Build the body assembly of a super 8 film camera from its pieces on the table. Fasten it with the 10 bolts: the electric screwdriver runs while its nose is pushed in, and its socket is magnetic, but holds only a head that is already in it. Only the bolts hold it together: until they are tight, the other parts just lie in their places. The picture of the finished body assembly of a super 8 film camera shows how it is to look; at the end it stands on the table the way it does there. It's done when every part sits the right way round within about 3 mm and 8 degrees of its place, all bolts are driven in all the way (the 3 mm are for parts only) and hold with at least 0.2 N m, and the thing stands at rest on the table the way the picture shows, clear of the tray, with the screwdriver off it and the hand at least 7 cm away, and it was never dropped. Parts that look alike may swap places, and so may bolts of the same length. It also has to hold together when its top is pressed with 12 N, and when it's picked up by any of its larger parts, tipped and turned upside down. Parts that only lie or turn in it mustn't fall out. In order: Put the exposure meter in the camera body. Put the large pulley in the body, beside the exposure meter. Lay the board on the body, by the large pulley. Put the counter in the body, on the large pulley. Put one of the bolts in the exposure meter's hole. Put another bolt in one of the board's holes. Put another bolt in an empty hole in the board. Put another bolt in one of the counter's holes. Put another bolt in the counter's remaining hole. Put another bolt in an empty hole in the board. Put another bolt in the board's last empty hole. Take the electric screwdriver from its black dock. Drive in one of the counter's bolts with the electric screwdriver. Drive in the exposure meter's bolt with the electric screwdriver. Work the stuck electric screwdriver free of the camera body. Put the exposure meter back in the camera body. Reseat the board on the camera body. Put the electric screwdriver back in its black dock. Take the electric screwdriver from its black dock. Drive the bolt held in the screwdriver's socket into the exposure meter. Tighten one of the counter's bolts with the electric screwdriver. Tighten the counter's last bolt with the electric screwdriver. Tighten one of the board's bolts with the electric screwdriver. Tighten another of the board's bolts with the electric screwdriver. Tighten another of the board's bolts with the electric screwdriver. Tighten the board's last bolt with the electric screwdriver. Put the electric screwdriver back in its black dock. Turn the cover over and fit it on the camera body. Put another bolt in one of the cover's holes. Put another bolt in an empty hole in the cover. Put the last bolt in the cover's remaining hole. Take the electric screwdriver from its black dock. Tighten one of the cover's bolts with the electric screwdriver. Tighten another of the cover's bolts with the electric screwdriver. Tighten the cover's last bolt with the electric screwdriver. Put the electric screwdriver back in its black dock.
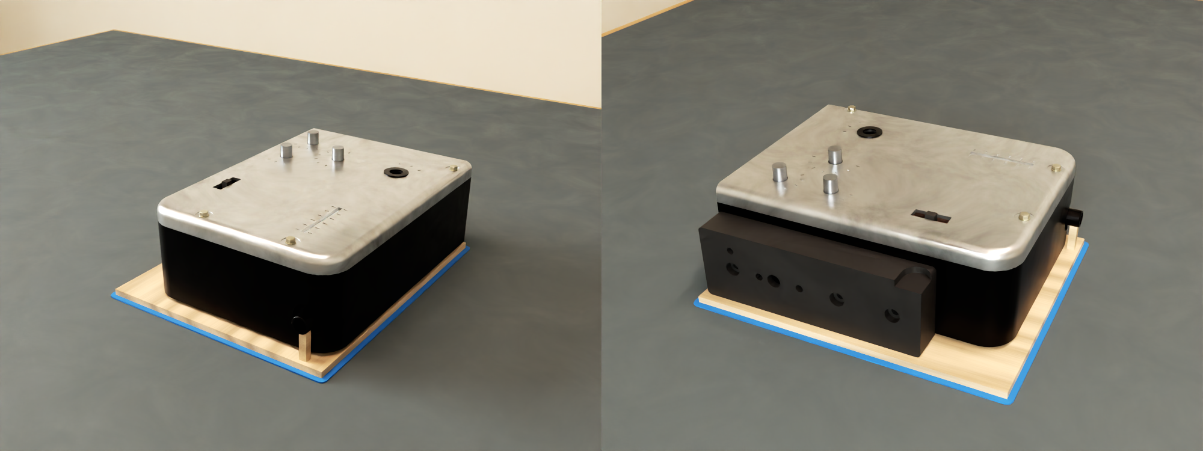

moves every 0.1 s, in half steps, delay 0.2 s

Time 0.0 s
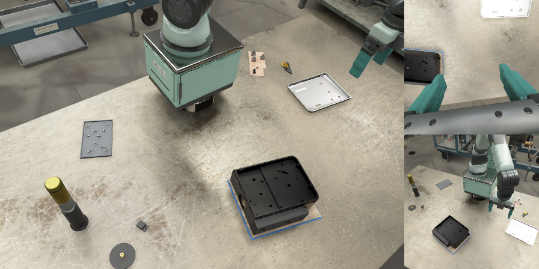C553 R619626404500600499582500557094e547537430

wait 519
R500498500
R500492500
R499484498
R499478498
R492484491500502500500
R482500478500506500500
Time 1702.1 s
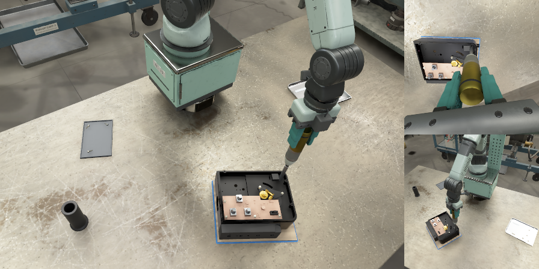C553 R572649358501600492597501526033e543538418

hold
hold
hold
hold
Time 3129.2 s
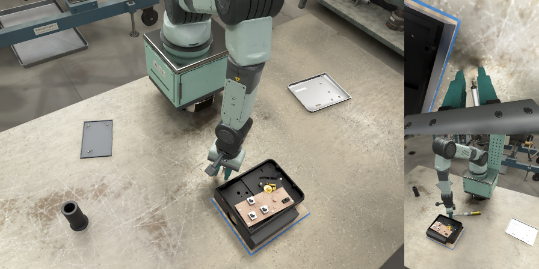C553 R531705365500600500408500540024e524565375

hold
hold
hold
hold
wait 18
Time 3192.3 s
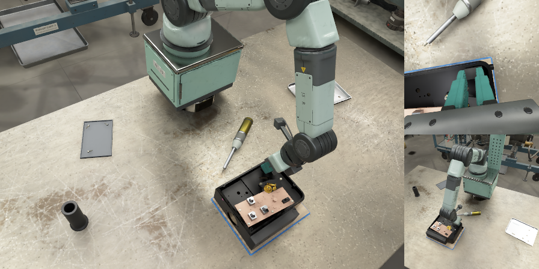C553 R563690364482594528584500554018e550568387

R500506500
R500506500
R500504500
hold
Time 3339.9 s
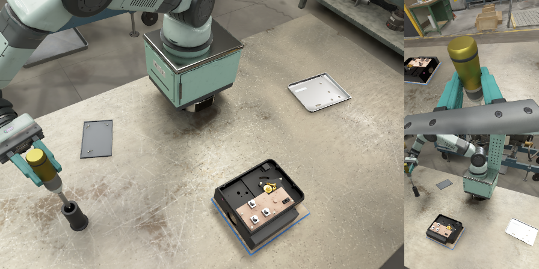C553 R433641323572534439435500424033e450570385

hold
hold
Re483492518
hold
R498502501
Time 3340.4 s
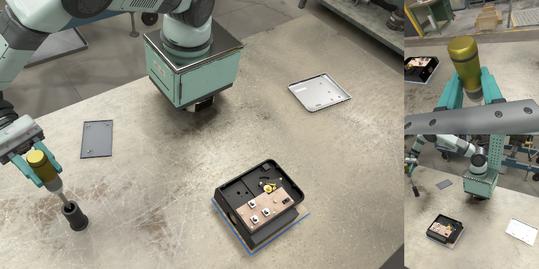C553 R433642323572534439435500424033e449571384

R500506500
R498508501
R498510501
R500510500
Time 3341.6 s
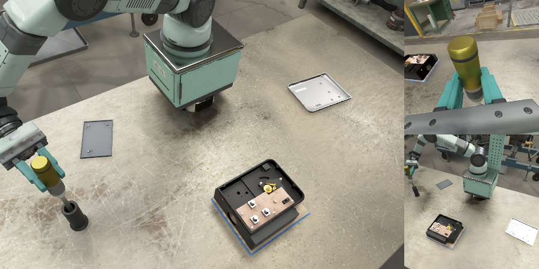C553 R433648323572534439435500424033e446573386

R500508500
R498508501
R498510501
R500510500
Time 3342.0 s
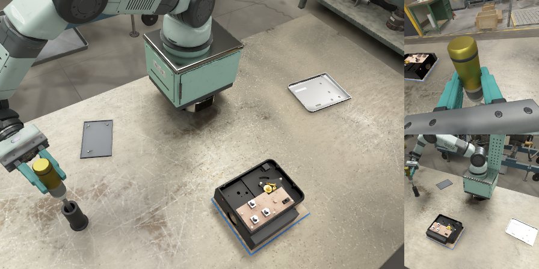C553 R433650323572534439435500424033e446574385

R500510500
R500508500
R500508500
R500508500
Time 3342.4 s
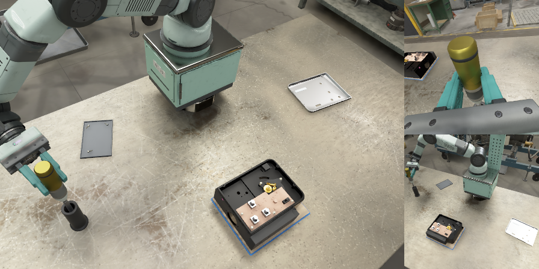C553 R433652323572534439435500424033e445576385

R500510500
R500508500
R500510500
R500510500
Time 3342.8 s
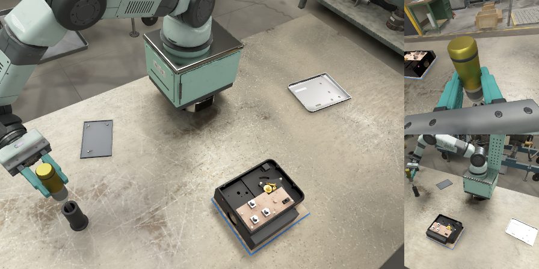C553 R433654323572534439435500424033e444578384

R500508500
R500508500
R500508500
R500510500
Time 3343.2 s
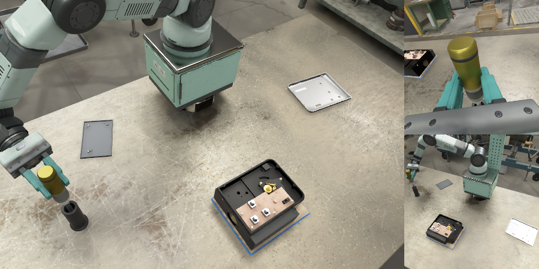C553 R433656323572534439435500424033e444579384

R500510500
R500510500
R498508501
R498508501
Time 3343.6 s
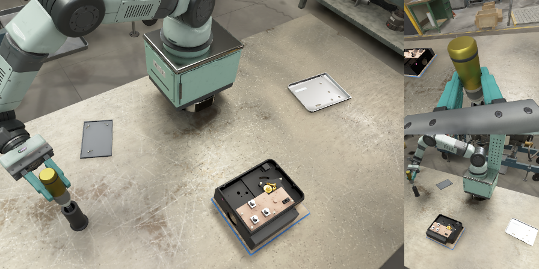C553 R433659323572534439435500424033e443581384

R500508500
R500510500
R500510500
R500510500
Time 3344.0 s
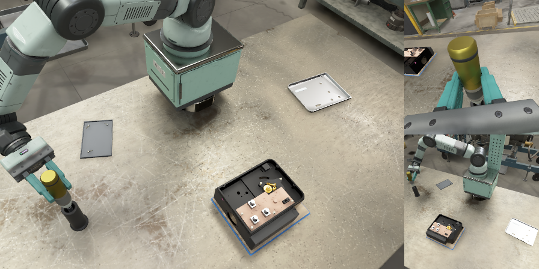C553 R433661323572534439435500424033e443582383

R500508500
hold
hold
hold
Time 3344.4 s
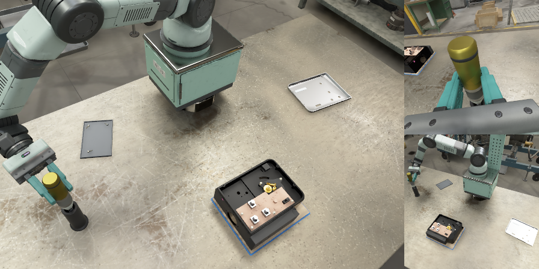C553 R433663323572534439435500424033e442584383

hold
Re441484565
hold
R496494500
hold
R498502501
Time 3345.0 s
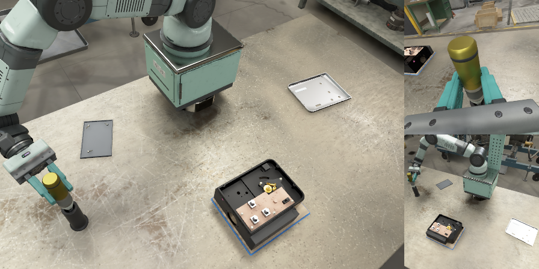C553 R433663323571534439435500424033e435582391

hold
R500502500
hold
R500502500
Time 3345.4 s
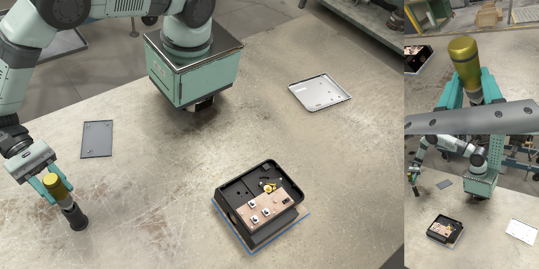C553 R433664323572534439435500424033e435582391

hold
R500502500
R500502500
R500502500
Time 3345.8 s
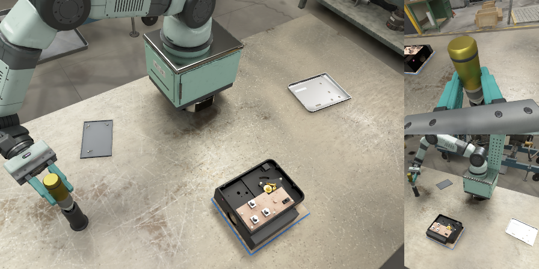C553 R433664323572534439435500424033e435583391

hold
R500502500
hold
R500502500
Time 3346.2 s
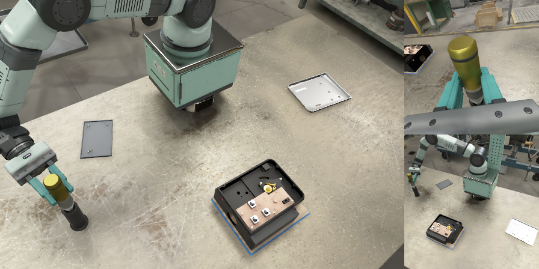C553 R433665323572534439435500424033e434583391

hold
R498502501
hold
R500502500
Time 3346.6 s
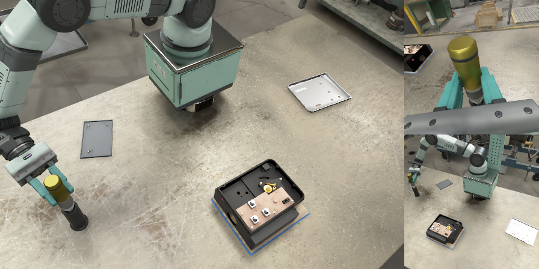C553 R433665323572534439435500424033e434584391

hold
R500502500
hold
R500498500
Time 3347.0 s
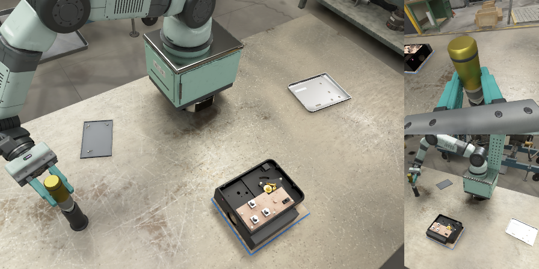C553 R433666323572534439435500424033e434584391

hold
hold
hold
hold
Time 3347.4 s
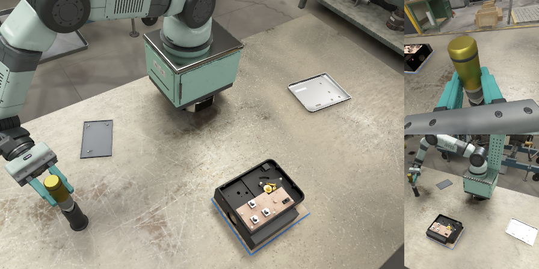C553 R433666323572534439435500424033e434584391

hold
hold
hold
hold
hold
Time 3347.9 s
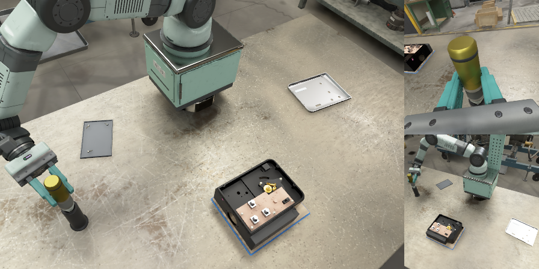C553 R433666323572535439435500424033e434584391

hold
hold
hold
hold
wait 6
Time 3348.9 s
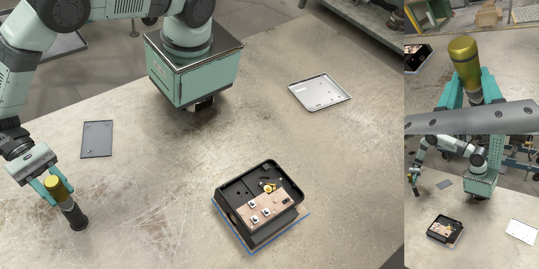C553 R433666323572534439435500424033e434584391

hold
hold
hold
hold
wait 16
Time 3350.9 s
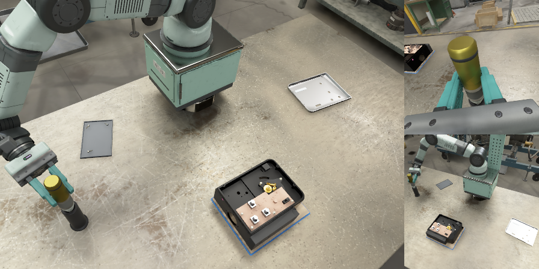C553 R433666323572534439435500424033e434584391

hold
hold
hold
hold
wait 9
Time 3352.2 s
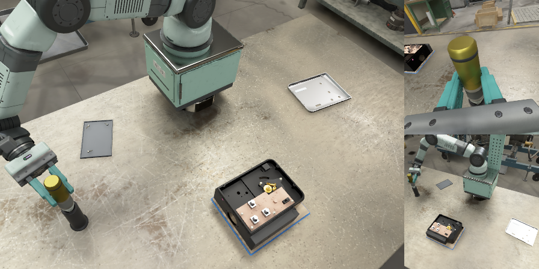C553 R433666323572534439435500424033e434584391

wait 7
R500500500
hold
hold
hold
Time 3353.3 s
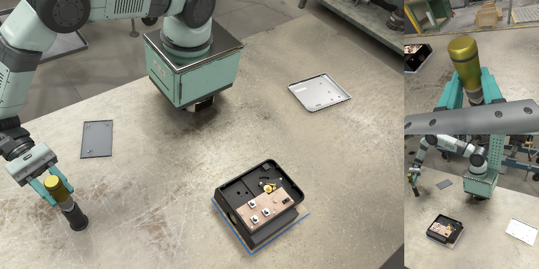C553 R433666323572534439435500424033e434584391

hold
hold
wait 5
Re494500506
R500502500500500500525
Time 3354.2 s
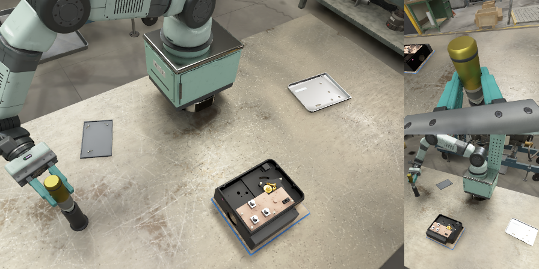C553 R433666323572534439435500424033e434584391

hold
hold
hold
hold
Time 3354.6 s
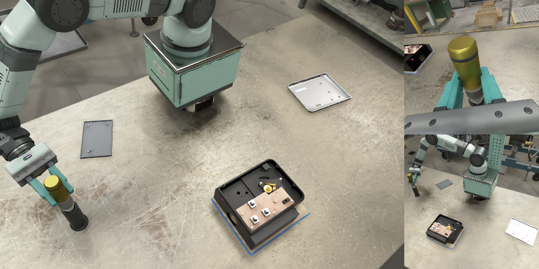C553 R433666323572534439435500424039e433584391

hold
hold
hold
hold
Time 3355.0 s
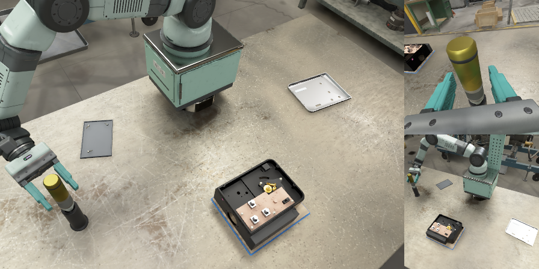C553 R433666323572534439435500424058e433584391

hold
hold
hold
hold
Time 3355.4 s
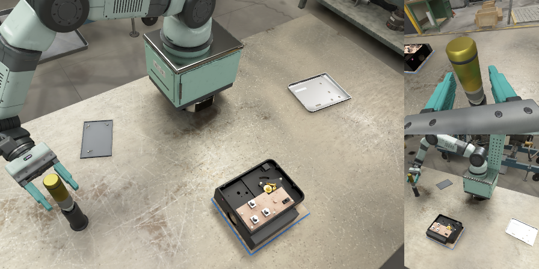C553 R433666323572534439435500424058e433584391

hold
hold
hold
hold
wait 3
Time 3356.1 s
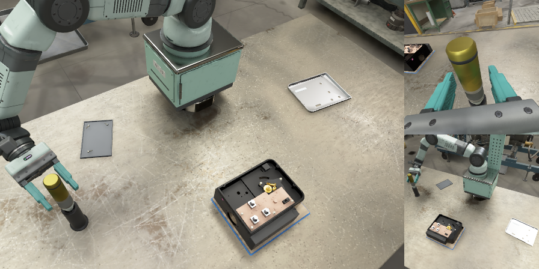C553 R433666323572534439435500424058e433584391

hold
hold
hold
hold
hold
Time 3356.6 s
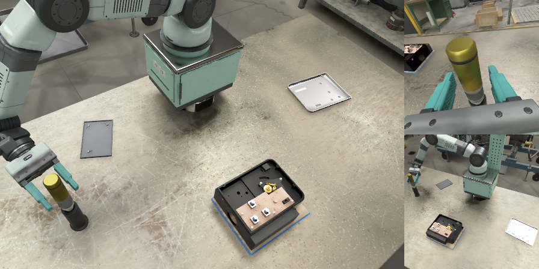C553 R433666323572534439435500424058e433584391

hold
hold
hold
hold
hold
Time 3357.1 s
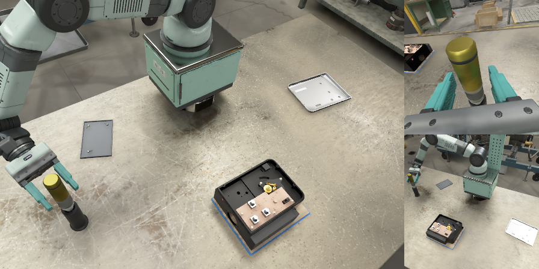C553 R433666323572534439435500424058e433584391

hold
hold
hold
hold
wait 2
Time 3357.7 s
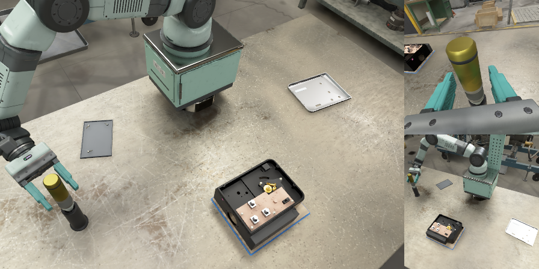C553 R433666323572534439435500424058e433584391

hold
hold
hold
hold
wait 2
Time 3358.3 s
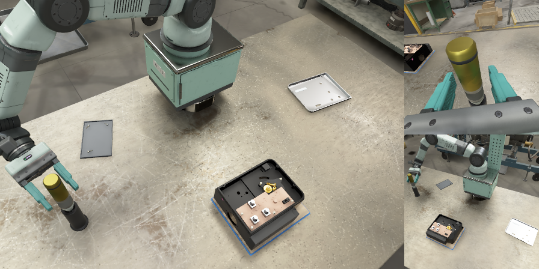C553 R433666323572534439435500424058e433584391

hold
hold
hold
hold
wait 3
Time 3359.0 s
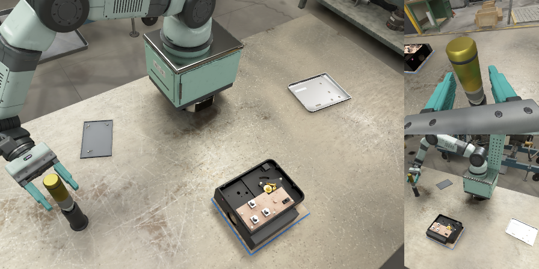C553 R433666323572534439435500424058e433584391

hold
hold
hold
hold
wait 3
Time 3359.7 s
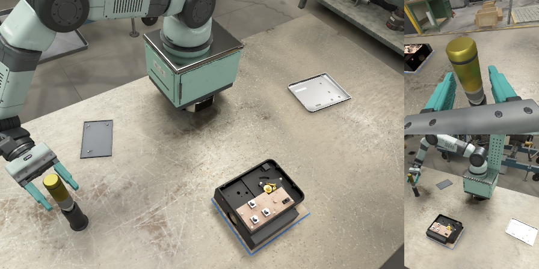C553 R433666323572534439435500424058e433584391

hold
hold
hold
hold
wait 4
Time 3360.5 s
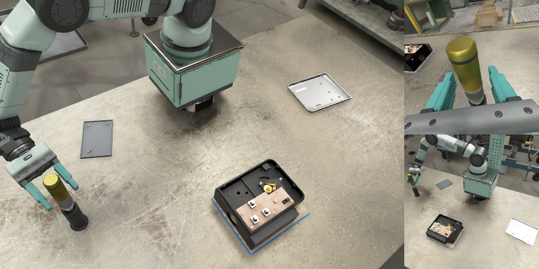C553 R433666323572534439435500424058e433584391

hold
hold
hold
hold
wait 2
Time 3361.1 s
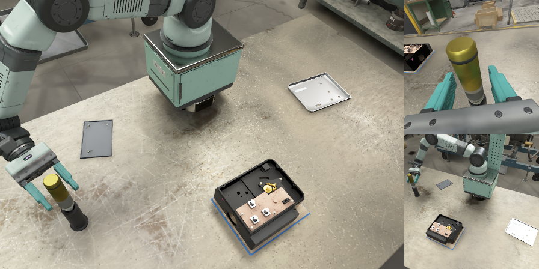C553 R433666323572534439435500424058e433584391

R498498501
R495498503
R486494511
R479490520
R467484527
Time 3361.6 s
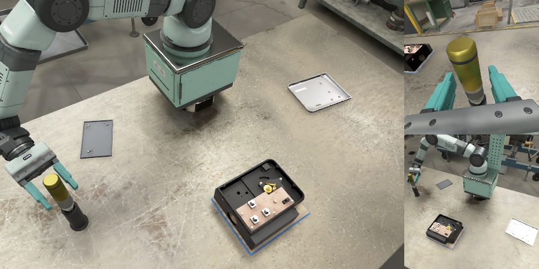C553 R432666323572534439435500424058e433584392

R462482533
R460482534
R464484529
R472486522
